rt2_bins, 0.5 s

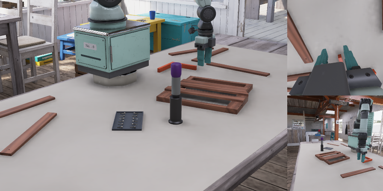R 232 344 44, 0 0 -100, 1 -100 0, 46. Camera 1287 -1265 583, -62 70 -34, 75 66 -1

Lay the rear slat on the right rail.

0 131 158 126 129 127 128 130
